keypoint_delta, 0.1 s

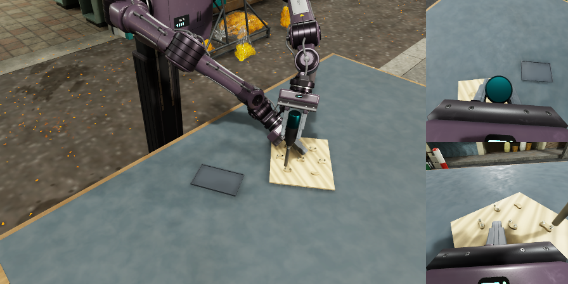R 302 750 863, 70 47 -55, -62 0 -79, 0. L 224 603 771, -20 82 -54, -94 0 35, 35. Base. Camera 772, 0 64 77, 100 1 0

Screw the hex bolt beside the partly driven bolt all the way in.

R499506499498506502498506502 L501500500532500488467500512 B500500500
